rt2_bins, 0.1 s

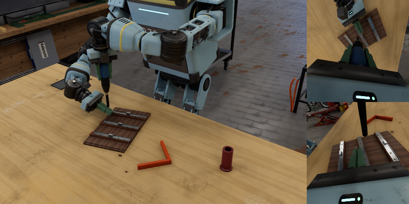R 427 -33 71, -24 89 -38, 97 26 1, 2. L 448 -17 261, 0 0 -100, -88 47 0, 35. Base. Camera 1262 930 836, -66 -56 -50, -63 78 -3

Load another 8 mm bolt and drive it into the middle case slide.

0 131 130 131 137 130 128 255 122 127 130 129 128 121 254 128 128 128
